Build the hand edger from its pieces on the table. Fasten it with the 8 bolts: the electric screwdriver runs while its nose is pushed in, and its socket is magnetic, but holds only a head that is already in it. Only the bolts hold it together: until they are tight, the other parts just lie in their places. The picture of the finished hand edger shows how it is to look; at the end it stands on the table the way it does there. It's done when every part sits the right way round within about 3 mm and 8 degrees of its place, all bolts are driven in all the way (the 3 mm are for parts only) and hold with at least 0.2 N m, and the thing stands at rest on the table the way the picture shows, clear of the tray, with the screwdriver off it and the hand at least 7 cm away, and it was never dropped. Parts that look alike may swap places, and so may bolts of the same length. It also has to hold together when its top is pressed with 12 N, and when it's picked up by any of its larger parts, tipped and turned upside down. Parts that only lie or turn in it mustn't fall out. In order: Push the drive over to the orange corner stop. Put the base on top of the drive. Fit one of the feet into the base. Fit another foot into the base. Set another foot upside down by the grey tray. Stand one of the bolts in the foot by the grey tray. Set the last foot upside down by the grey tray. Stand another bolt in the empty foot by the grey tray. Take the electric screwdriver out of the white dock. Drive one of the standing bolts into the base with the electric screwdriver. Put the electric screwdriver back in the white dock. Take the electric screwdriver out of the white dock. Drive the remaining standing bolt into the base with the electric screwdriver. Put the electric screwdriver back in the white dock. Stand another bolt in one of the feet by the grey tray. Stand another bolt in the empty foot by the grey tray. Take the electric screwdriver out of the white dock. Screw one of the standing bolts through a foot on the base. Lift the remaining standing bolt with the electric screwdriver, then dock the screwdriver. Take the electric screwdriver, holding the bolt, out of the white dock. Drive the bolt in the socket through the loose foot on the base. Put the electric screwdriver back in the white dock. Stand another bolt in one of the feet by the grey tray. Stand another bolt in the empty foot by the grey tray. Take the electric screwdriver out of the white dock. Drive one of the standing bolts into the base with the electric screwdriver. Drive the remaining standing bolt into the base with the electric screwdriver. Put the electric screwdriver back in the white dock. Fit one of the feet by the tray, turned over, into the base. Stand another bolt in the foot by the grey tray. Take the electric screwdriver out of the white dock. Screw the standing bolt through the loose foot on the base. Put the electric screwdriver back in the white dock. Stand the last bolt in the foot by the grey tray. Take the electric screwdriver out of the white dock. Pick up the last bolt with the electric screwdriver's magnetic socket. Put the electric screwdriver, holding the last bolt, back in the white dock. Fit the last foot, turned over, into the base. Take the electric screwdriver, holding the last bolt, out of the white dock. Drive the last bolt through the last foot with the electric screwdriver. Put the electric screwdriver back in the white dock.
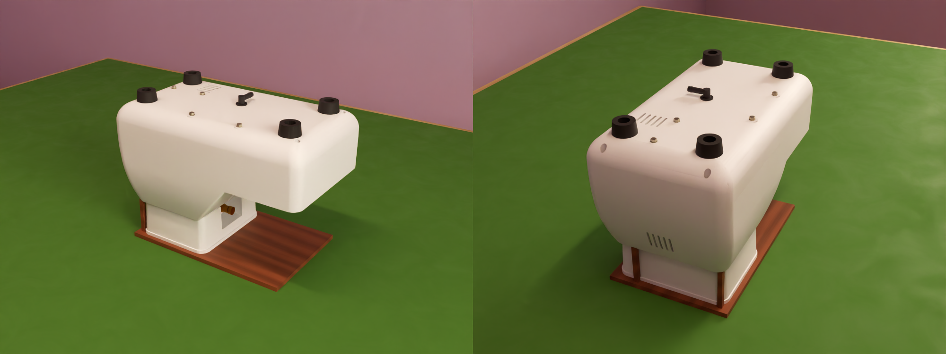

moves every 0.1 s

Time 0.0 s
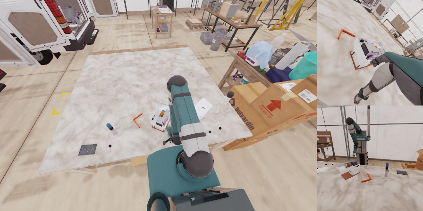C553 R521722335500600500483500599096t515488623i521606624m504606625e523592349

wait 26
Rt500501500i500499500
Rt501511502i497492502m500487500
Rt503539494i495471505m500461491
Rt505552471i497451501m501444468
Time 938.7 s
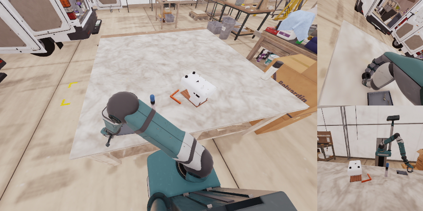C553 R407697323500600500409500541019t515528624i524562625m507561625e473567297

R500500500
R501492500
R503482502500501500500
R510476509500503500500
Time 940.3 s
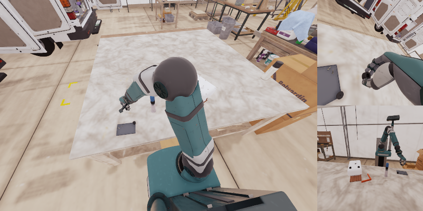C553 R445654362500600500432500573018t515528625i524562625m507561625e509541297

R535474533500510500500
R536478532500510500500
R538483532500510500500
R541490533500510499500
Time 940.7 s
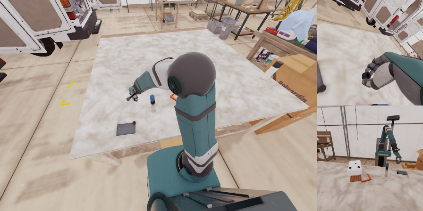C553 R458646374500600500443500582018t515528625i524562625m507561625e517538297

R543495532500511499500
R546497529500511500500
R547498525500511500500
R548500524500511500500
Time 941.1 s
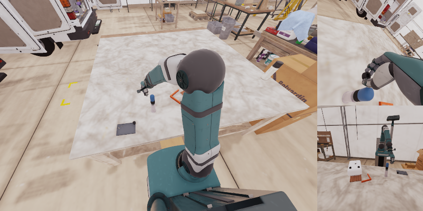C553 R479644387500600499459501591018t515528625i524562625m507561625e522537299

R549501525500511500500
R550501525501511500500
R550499523501511500500
R552498522500511499500
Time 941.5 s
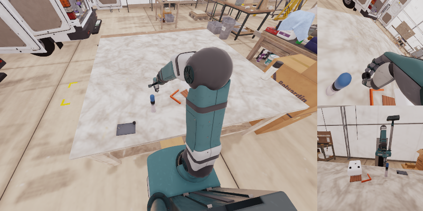C553 R496644395499600500473500596018t515528625i524562625m507561625e527538302

R553498521500511499500
R554499520500511499500
R554499519500511499500
R554499516501511499500
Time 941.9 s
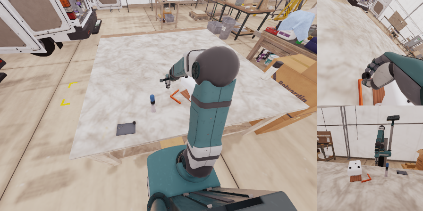C553 R518644404500600499489501599018t515528625i524562625m507561625e533539305

R554499514501510499500t500506498
R554498514500510499500
R554498513500510500500
R554497512500510500500
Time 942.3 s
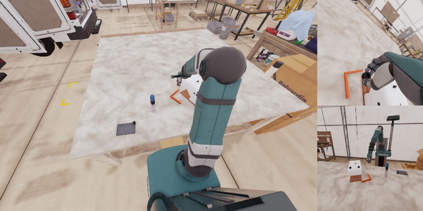C553 R544643410500600499507501600018t515528624i524562625m507561625e539540308

R553496510500510500500i500498500
R554496508501510500500
R555495506501510499500
R555495504500509499500
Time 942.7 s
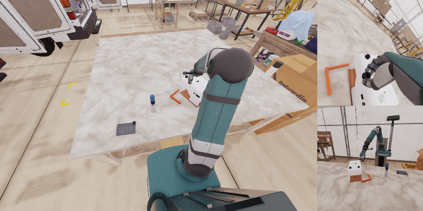C553 R566641414500600500522500598018t515529624i524562626m507561625e546542311

R554496503500509500500
R553496501500510500500
R553496498500509500500
R553497497500509500500i499497499
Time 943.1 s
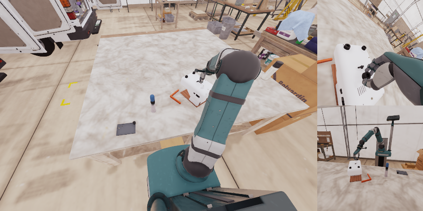C553 R588639414500600499535501594018t515529624i524562626m507561625e553545313

R553498497501509500500
R553500496501509499500
R549501495500507499500
R534504496500505500500
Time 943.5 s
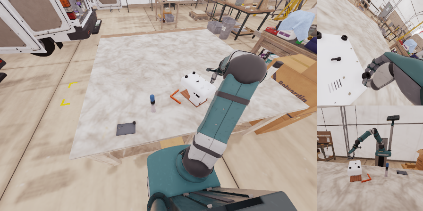C553 R607639413500600500546500589018t515529624i524562625m507561625e561548315

R520507498500503500500
R509505498
hold
hold
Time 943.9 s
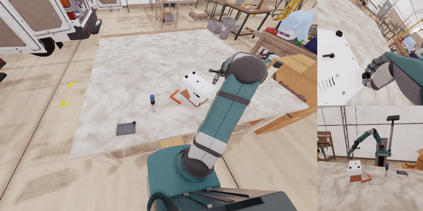C553 R612641412500600499548501588018t515529624i524562625m507561625e563550316

hold
hold
hold
R500500500
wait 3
Rm499496498
hold
hold
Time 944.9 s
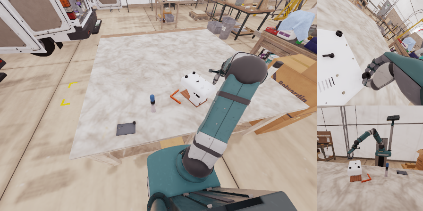C553 R612641412500600499548500588018t514528624i524562625m506561625e563550316

Rm500497499
R500504500
R500509499
R500513499
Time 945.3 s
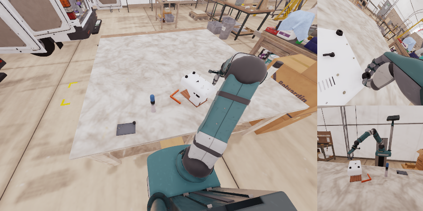C553 R612643412500600499548500588018t514528624i524562625m506561625e564550316

R500514499
R499513499
R499510499
R499506500
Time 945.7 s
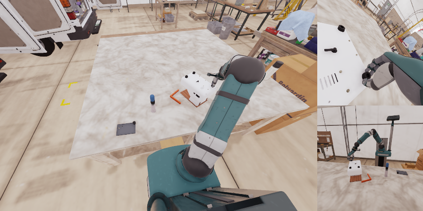C553 R612649411500600499548501588018t514528624i524562625m506561625e564552318

R500502500
Rt500506499
hold
R500501500500500500500
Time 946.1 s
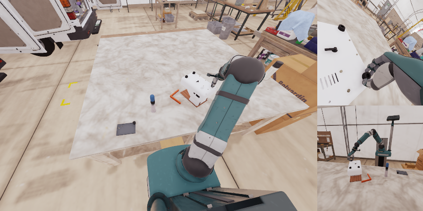C553 R612649412500600500548500588018t514528624i524561625m506561625e564552318

Rt500504499i500499499m500498499
Rt500501500i500499500m500499500
Rt500498500i500502500m500502500
Rt500496500i500503500m500504500
Ri500503500m500503500
